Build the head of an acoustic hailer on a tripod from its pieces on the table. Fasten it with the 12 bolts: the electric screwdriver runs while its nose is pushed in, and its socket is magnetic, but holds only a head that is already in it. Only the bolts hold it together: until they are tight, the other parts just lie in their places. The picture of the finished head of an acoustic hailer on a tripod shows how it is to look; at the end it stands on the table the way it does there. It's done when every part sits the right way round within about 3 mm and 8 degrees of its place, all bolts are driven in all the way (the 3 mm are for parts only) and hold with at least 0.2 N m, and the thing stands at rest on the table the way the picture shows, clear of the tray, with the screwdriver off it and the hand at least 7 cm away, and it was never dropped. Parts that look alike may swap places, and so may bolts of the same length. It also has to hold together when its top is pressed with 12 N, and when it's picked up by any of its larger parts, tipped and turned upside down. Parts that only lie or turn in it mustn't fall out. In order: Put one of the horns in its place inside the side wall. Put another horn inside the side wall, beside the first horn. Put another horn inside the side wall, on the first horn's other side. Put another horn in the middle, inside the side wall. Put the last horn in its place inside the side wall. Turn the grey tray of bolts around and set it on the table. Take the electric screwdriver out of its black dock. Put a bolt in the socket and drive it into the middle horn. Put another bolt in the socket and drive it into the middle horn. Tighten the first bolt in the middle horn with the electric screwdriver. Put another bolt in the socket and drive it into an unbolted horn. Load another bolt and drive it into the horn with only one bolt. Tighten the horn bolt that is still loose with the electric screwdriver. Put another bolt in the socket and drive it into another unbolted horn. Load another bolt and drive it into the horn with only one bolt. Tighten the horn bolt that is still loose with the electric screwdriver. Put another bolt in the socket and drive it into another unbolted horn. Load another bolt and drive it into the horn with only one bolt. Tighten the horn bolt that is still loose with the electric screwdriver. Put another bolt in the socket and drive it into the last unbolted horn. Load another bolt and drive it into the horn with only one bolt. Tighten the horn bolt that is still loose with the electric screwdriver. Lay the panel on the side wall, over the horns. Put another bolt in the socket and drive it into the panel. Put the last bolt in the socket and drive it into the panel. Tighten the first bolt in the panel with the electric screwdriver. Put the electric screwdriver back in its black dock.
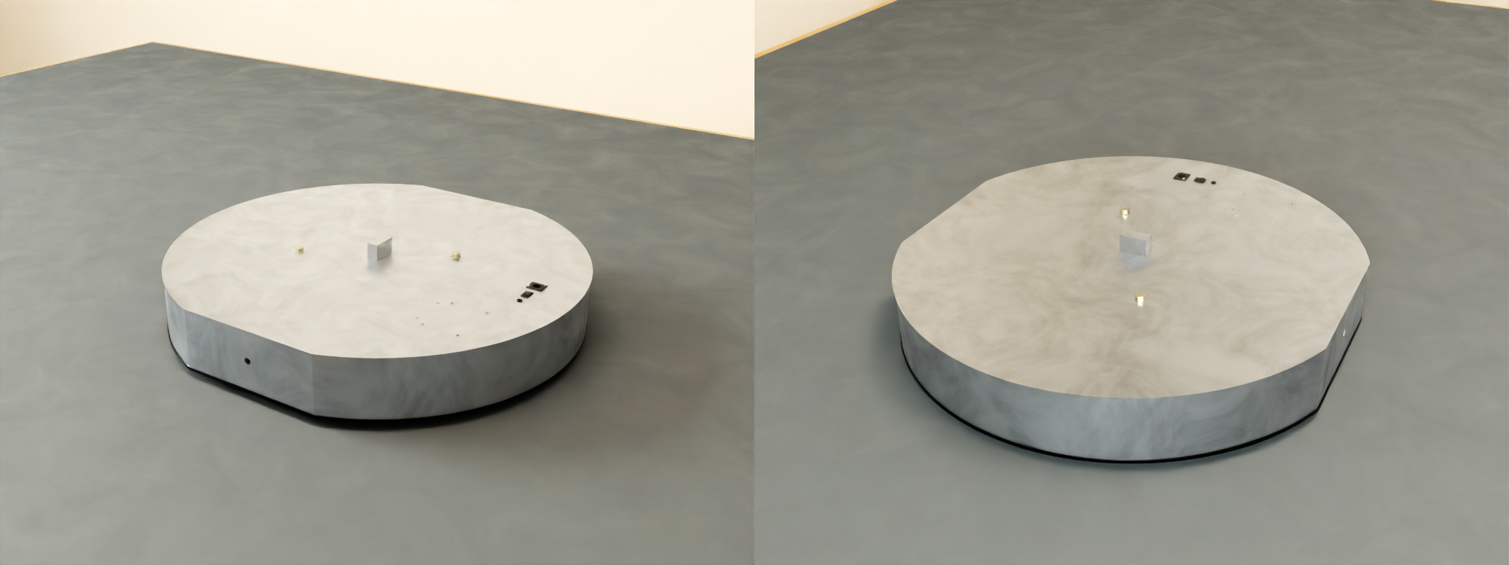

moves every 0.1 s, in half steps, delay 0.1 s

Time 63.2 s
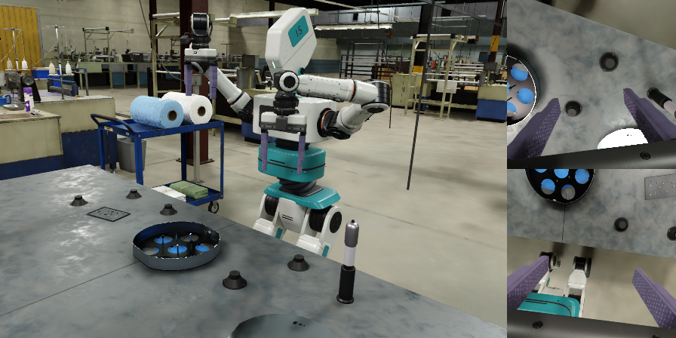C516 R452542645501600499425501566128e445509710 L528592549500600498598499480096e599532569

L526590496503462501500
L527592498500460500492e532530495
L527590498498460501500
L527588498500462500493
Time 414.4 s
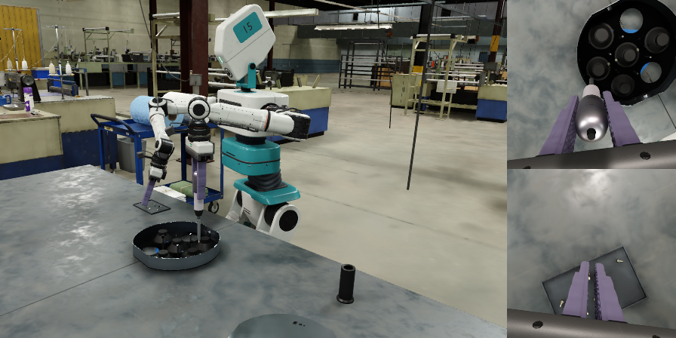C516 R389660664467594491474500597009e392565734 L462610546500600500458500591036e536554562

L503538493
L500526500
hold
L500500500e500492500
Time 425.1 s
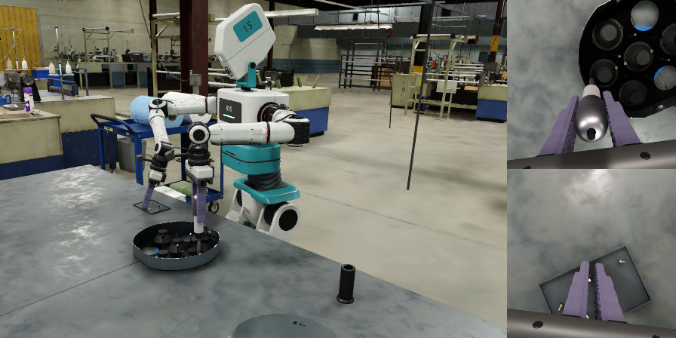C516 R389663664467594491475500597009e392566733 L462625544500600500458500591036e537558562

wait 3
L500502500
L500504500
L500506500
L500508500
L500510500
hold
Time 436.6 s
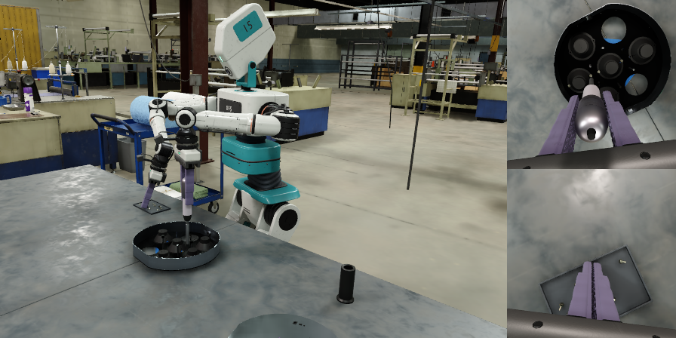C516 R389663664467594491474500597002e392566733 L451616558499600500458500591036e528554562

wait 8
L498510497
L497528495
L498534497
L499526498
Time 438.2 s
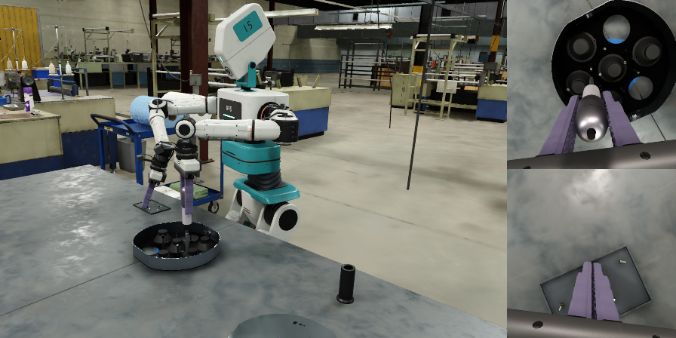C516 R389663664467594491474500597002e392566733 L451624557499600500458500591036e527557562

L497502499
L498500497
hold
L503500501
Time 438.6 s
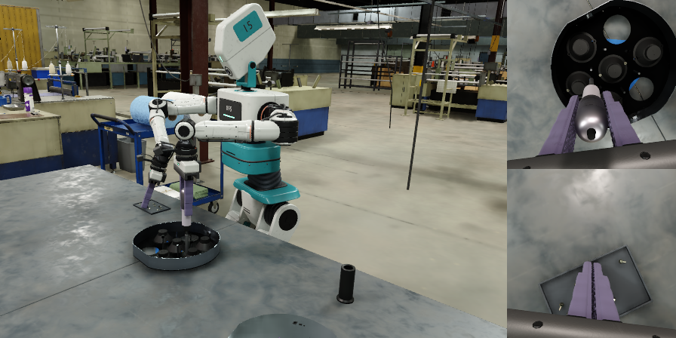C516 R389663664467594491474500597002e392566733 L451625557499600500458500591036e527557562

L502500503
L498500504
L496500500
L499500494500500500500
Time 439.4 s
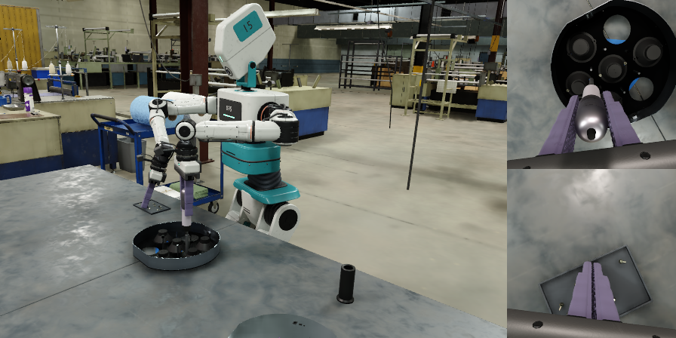C516 R389663664467594491474500597002e392566733 L451625557499600499458500591036e528557562

hold
hold
hold
hold
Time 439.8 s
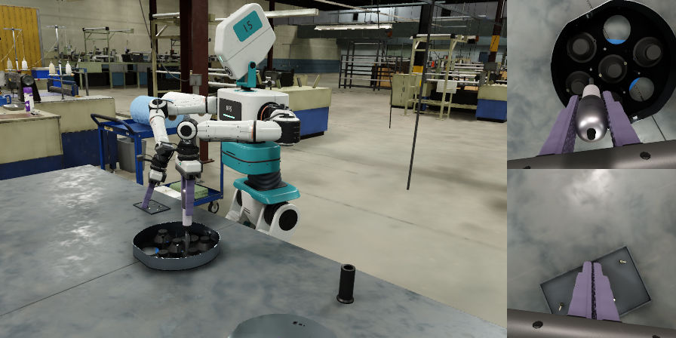C516 R389663664467594491474500597002e392566733 L451625558498600498458501591036e529557562

hold
hold
hold
hold
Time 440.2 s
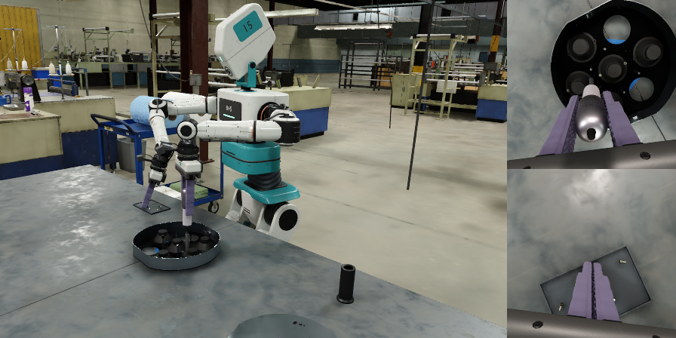C516 R389663664467594491474500597002e392566733 L451625558498600498458501591036e529557562

hold
L497502499
L495502496
L496504498
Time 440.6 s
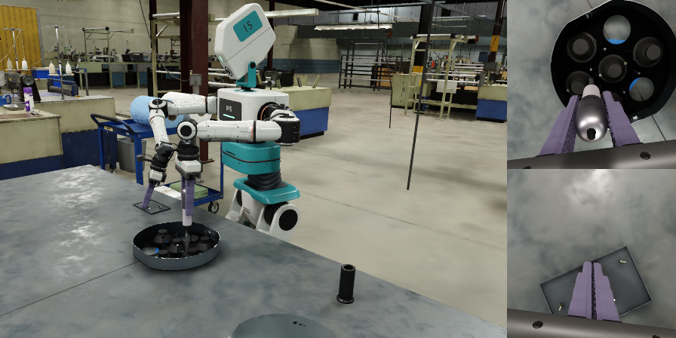C516 R389663664467594491474500597002e392566733 L451625558499600499458501591036e528557562

L497506499
L500508500
L499508498
L499510498
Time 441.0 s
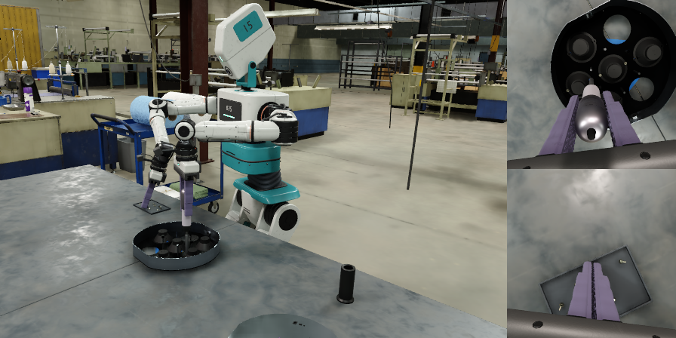C516 R389663664467594491474500597002e392566733 L451625557499600499458501591036e527557562

hold
L500510500
hold
L500510500
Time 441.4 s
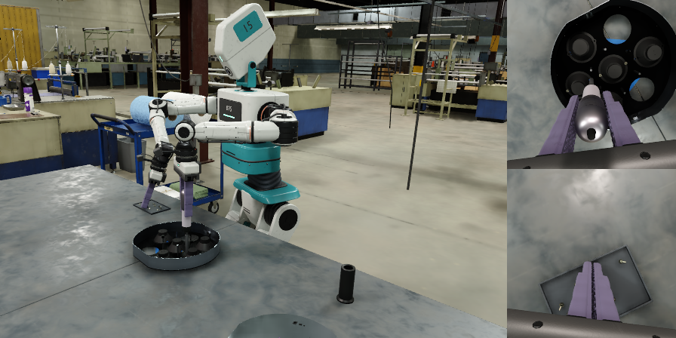C516 R389663664467594491474500597002e392566733 L451626557499600499458501591036e527557562

L499510498
L499510498
hold
hold
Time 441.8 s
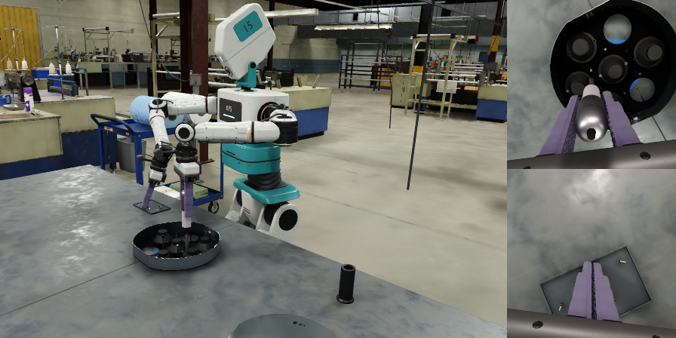C516 R389663664467594491474500597002e392566733 L451626557499600499458500591036e527558562

hold
hold
hold
hold
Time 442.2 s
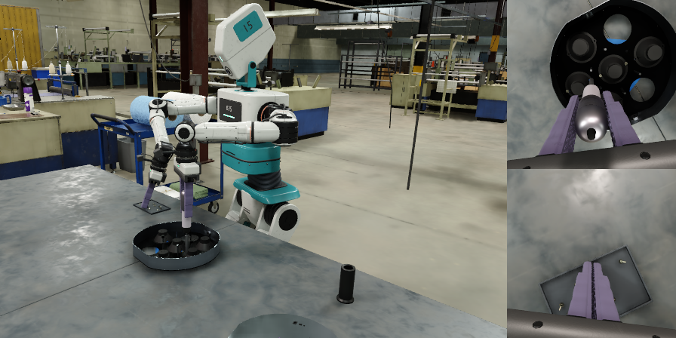C516 R389663664467594491474500597002e392566733 L451627557499600499458500591036e527558562

hold
hold
hold
hold
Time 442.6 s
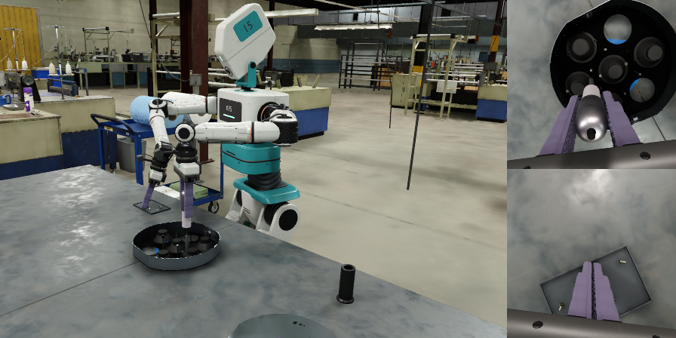C516 R389663664467594491474500597002e392566733 L451627557499600499458500591036e527558562

hold
hold
hold
hold
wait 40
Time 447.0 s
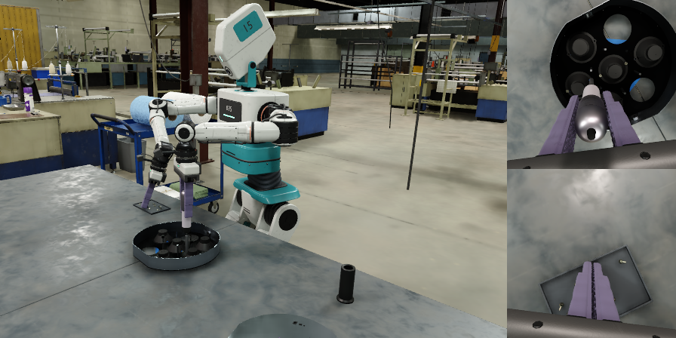C516 R389663664467594491474500597002e392566733 L451627557499600499458500591036e527558562

hold
hold
hold
hold
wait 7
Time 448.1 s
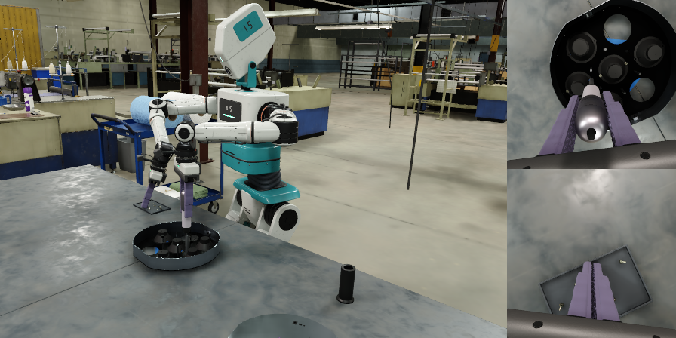C516 R389663664467594491474500597002e392566733 L451627557499600499458500591036e527558562

hold
R499502503
R499498503 L500502500
R500492500 L500494500
R502482496501504497500 L500478500
R508474493500510493500 L499458503
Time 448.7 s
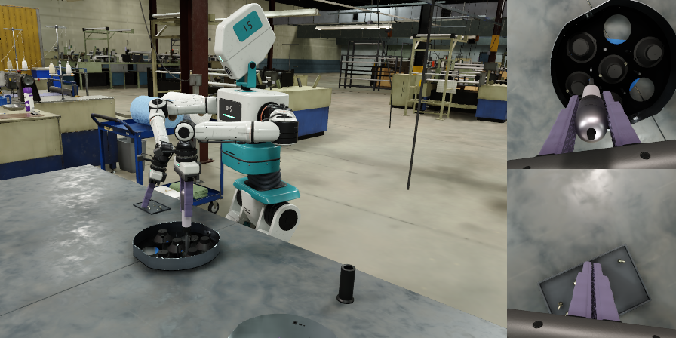C516 R389662664467594492475500597002e392565733 L451626557499600499458500591036e527557562

R518470487502520485500 L493438516
R531472482504532475500 L487436533
R545476471501546462500 L482446555
R556478465498556454500 L479458575e474478504
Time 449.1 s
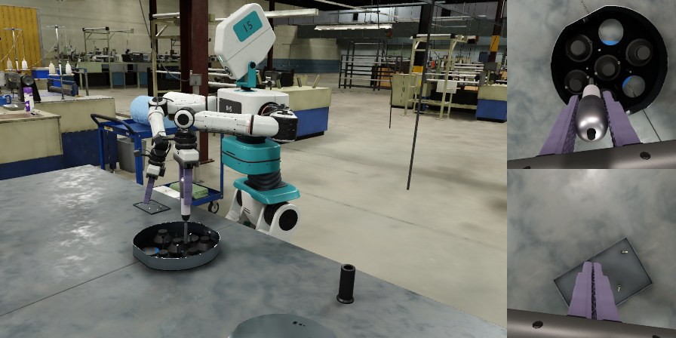C516 R396655660485599499499501600002e392565729 L448612564499600499458500591036e525553562

R562480459494560450500 L476466589
R563482453488560452500 L476472596
R566482447479554449500 L475478599
R570482442473548446500 L475480599
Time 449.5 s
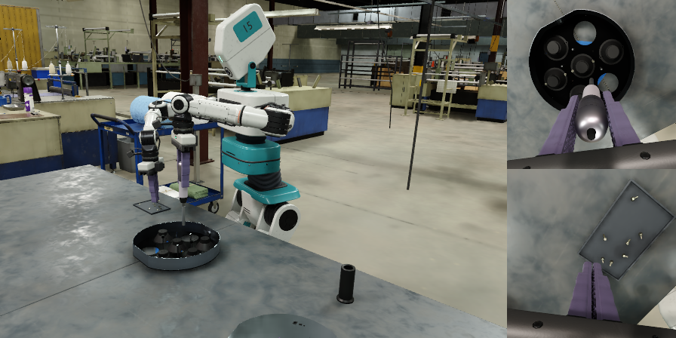C516 R409651650516598492539501592002e393571729 L444607582499600499458501591036e516550564

R573486435466538443500 L473478600e444478515
R576490429461528442500 L471474601
R571492432459520447500 L471474601
R561492438460514456500 L470474599
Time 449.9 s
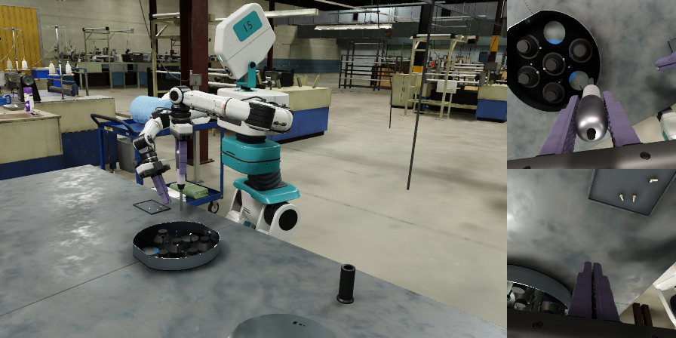C516 R425648635549578460562501578002e396586736 L438602604499600499458500591036e503545568

R545494455469510467500 L473478591
R531496470478506478500 L478482576
R516496484488504488500 L486486555e466482525
L491488536
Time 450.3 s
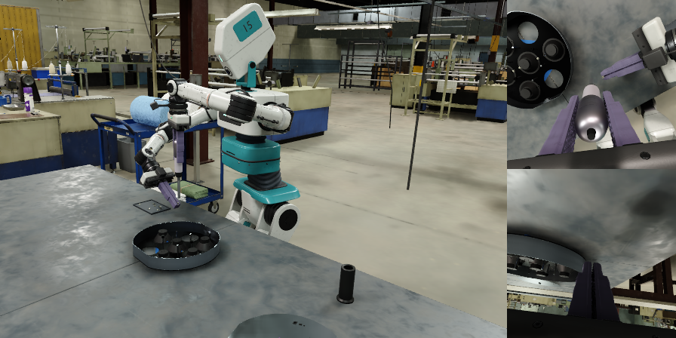C516 R434646626561555443568502574002e400597738 L433598623499600500458500591036e491541575

L496492516
L499496505
hold
hold
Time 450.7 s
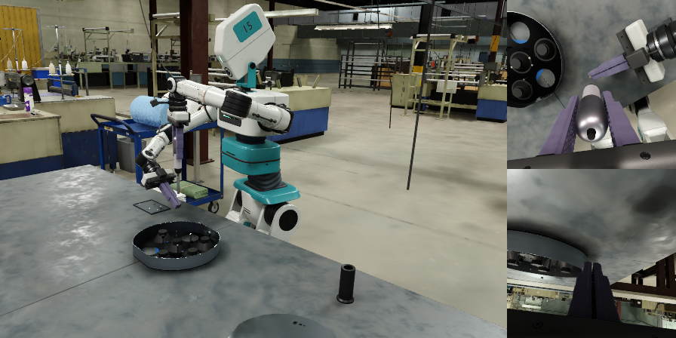C516 R434646626561555442568502573002e400597738 L432597626499600500458500591036e490540576

hold
hold
R500502500498500501497
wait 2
R500498500500500500504
hold
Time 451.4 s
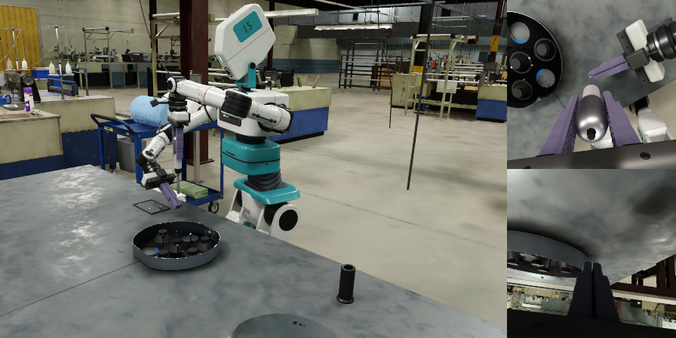C516 R434646626560555442568502573002e400597738 L432597626499600500458500591036e490540576

hold
hold
hold
hold
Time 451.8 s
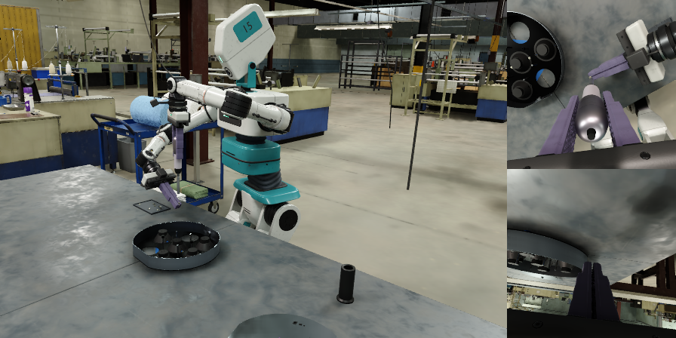C516 R434646626560555442568502573002e400597738 L432597626499600500458500591036e490540576

hold
hold
hold
hold
hold
hold
R500500500500500500490
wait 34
L500504500
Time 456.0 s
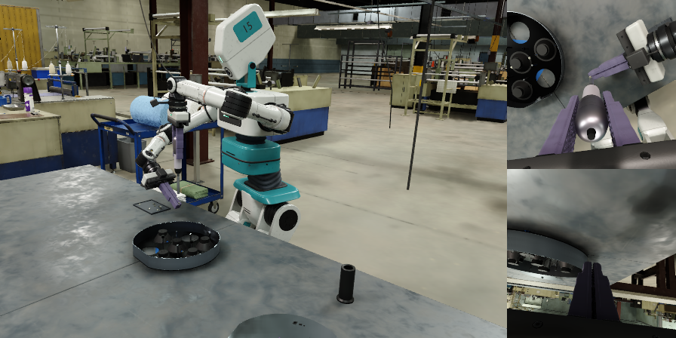C516 R434646626560555442568502573002e400597738 L432597626499600500458500591036e490540576

L502512499
L502522499
L502530499
L501530497
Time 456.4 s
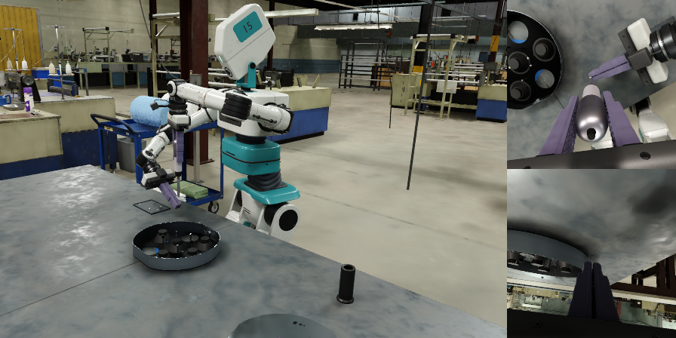C516 R434646626560555442568502573002e400597738 L432602626499600500458500591036e490542575

L501524497
L502516499
L502508499
L501502497500504500500
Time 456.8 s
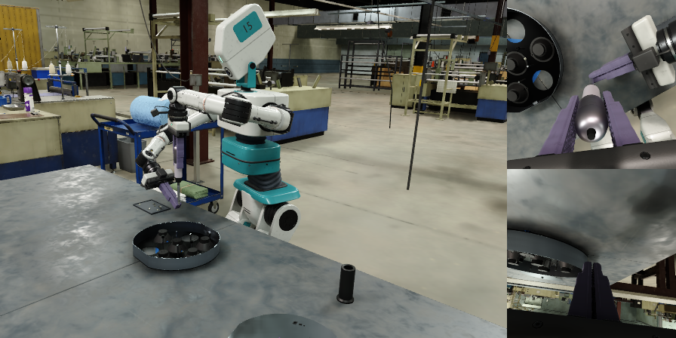C516 R434646626560555442568502573002e400597738 L433606626499600500458499591036e490544575

L498500497500510500500
L499500498500512500500
L505500501500514500500
L505500504500514500500
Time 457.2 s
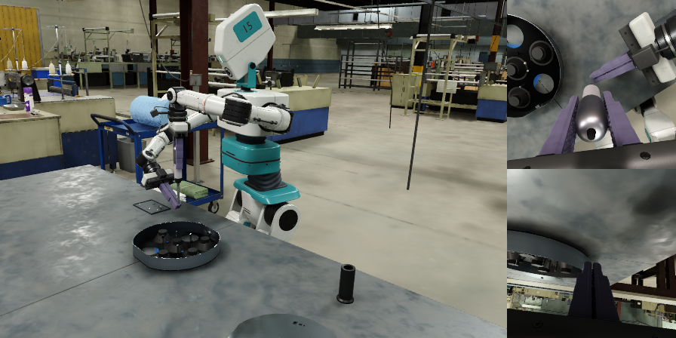C516 R434646626560555442568502573002e400597738 L433606625499600500467499594036e490545574

L498500504500512500500
L496500500499514498500
L500498496500514500500
R501498502 L503500498501514502500
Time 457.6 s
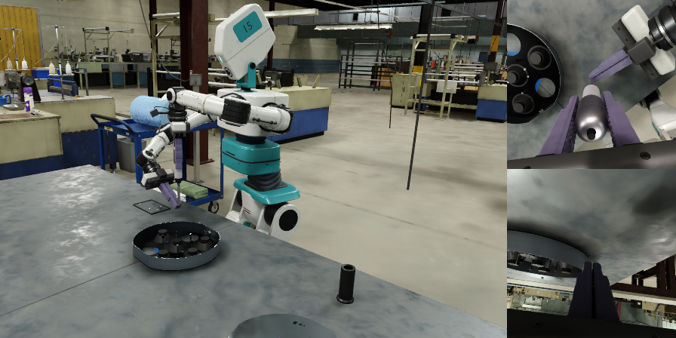C516 R434646626560555442568502573002e400597738 L433606626499600500476500597036e490545574

L505500504500514500500
L500500504497514499500
L494500501500514500500
L498500497500512500500
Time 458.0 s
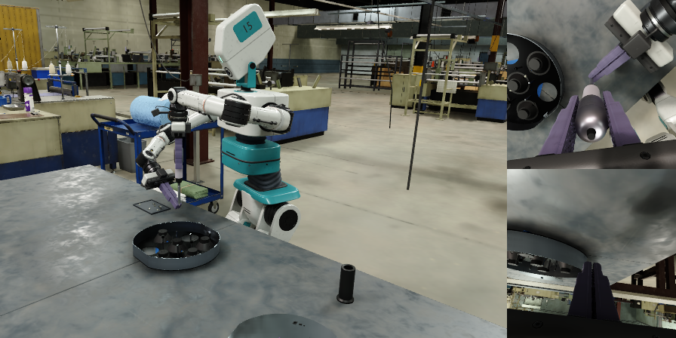C516 R434646626560555442568502573002e400597738 L433606626499600500486500599036e489546575

L504500495500512500500
L505498497500530500500
L502498499500554500500
L499500503497570499500e495500503
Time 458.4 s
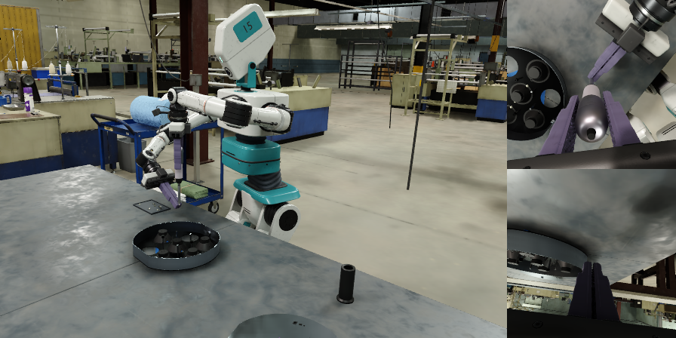C516 R434646626560555442568502573002e400597738 L433607626499600501511500599036e490547574

L499500503497576499500
L500498500500576500500
L500498500500576500500
L500500500500578500500
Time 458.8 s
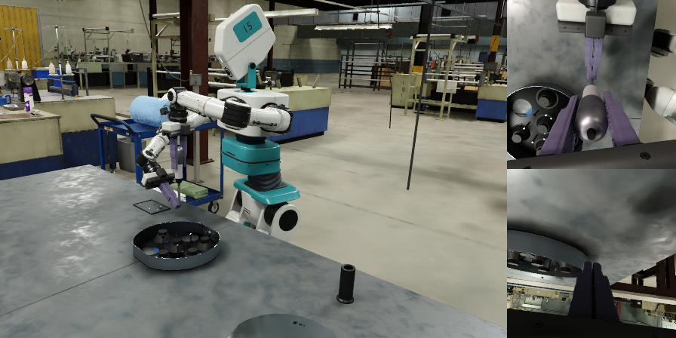C516 R434646626560555442568502573001e400597738 L434607626499600500563501577036e489548574

L500498500500578500500
L500498500500576500500
L501498502500574500500e498500501
L501498502500546500500
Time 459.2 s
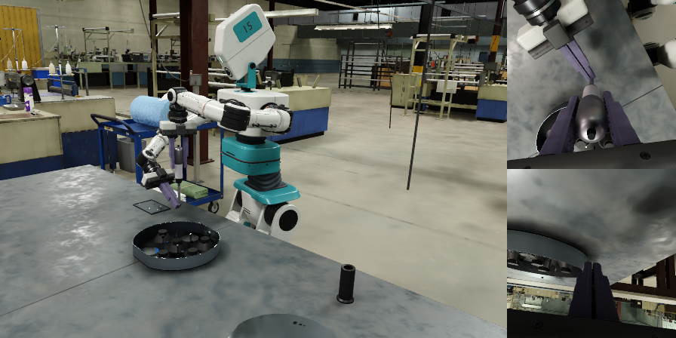C516 R434646626560555442568502573001e400597738 L434607626499600500597501526036e489550574

L498498501498500501500
L498498501500480500500
hold
hold
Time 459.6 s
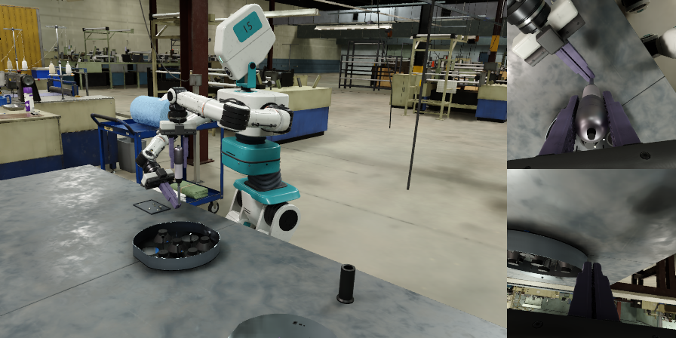C516 R434646626561555442568502573002e400597738 L434607626500600500595501532036e489549574

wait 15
R502500499500500500520
hold
L500498500501500502500
R500500500
hold
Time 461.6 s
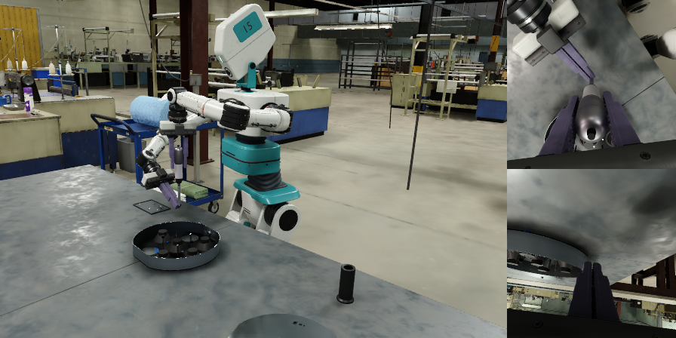C516 R434646626560555442568502573012e400597738 L434607626499600500595501532036e489549574

hold
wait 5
R497500502 L500494500
R492500507 L502488499
R483502515504502502500 L507484489
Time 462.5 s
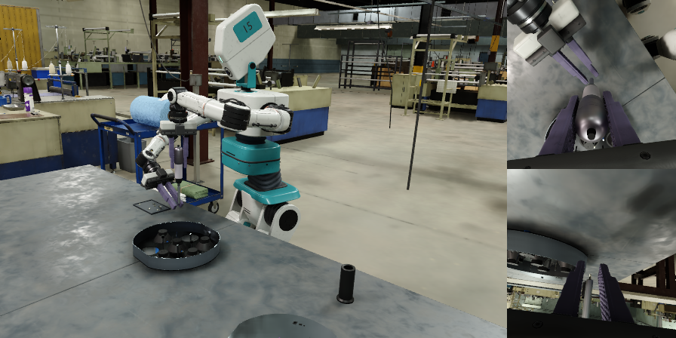C516 R433646626560555442568502573022e400597739 L434606626499600500595501532036e489549574

R477502523509506507500e487474522 L513482476
R468504536517516518500 L525484460
R460506550527526526500 L535488442
R455508562538534529500 L542492431499500498500
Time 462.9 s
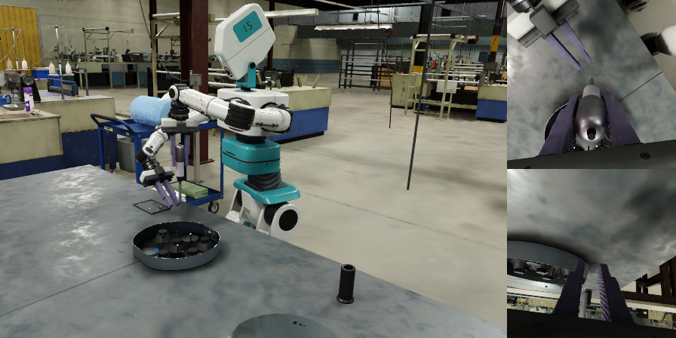C516 R427647633550566443574502567022e396587746 L438603619499600500595501532036e498549570

R454508567546540531503 L546496424
R452508568552546529500 L547498419
R453508570555554526496 L547496411
R459508564555562518500 L547498411
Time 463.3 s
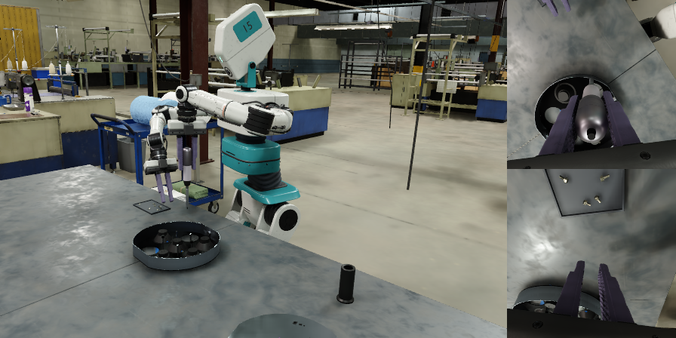C516 R417649647517590460591501541025e392571745 L448603602499600500595501532036e514551564

R468510556554566512490 L547500414
R477510551551570504500 L540512427e566508493
R484510547547574497496 L532528444
R488508542543574491500 L522544463
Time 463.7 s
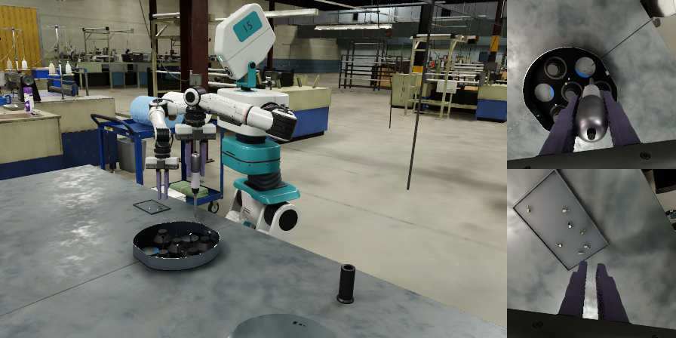C516 R410651660499600498599501483011e392566733 L458606583499600499595501532036e529554562

R492510542542572484500 L513554478
R494512536536564483500 L506548490
R496518528528552484500 L501534497
R498524520518536487500 L498516501
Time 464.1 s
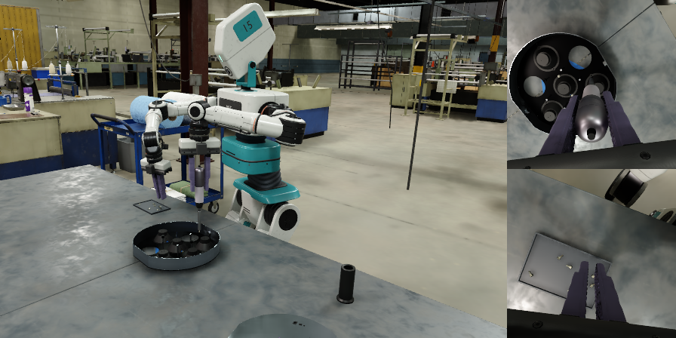C516 R408655667517596522579500439011e393569727 L460616580500600499595501532036e532558562

R499528510511522491503 L501504502
R500526504505512497500
R501520502
R500512500
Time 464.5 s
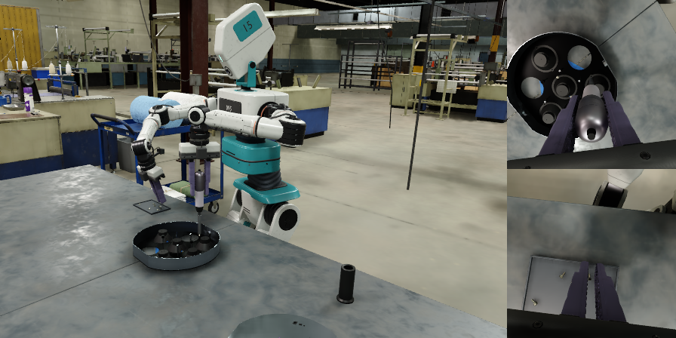C516 R408660669523594525572500430012e394573725 L460617580500600499595501532036e533558562

R499504498500500500495
hold
hold
hold
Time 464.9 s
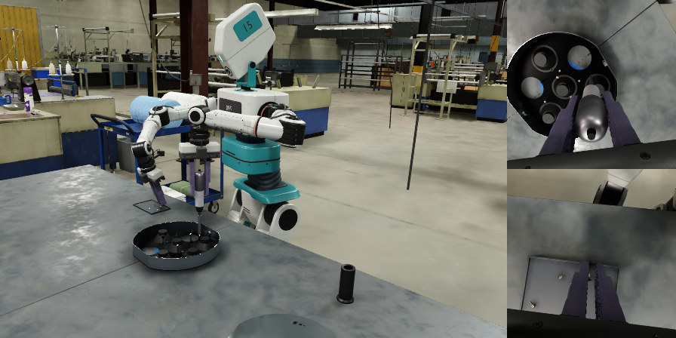C516 R408661669524594525572500430008e395574725 L460617580500600499595501532036e533558562

hold
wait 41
R501502502 L500508500
R501504502 L500520500
R498510501 L500524500
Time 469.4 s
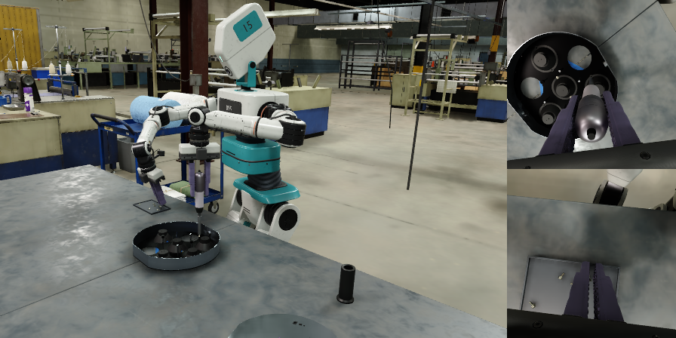C516 R408661669523594525572500430008e395574725 L460619580500600499595501532036e533559562

R497514499 L500522500
R500512500 L498516501
R503508501 L498508501
L498504501
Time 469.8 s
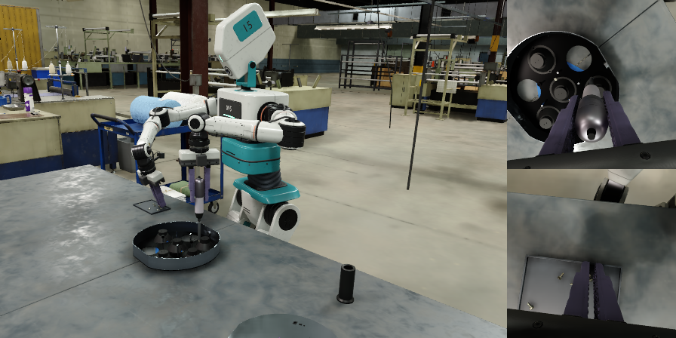C516 R407663669523594525572500430007e395575725 L459623580500600499595501532036e533560562

R500504500 L498504501
L498504501
hold
L500500500
